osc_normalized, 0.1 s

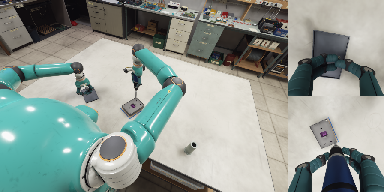R 546 -64 948, 1 2 -100, 71 70 2, 27, tips 0 -23 145, 12 21 146, -12 21 146. L 425 283 792, 0 0 -100, -86 51 0, 0, tips 0 6 128, 12 -4 130, -12 -4 130. Base. Camera -33 -307 1530, 64 20 -74, 38 -92 8

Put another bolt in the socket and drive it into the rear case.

[0.000, 0.000, 0.000, 0.000, 0.000, 0.000, 0.81, 0.000, 0.000, 0.000, 0.000, 0.000, 0.000, 0.000, 0.000, 0.000, 0.000, 0.000, 0.000, 0.000, 0.000, 0.000, 1.00, 0.000, 0.000, 0.000, 0.000, 0.000, 0.000, 0.000, 0.000, 0.000, 0.000, 0.000, 0.000]
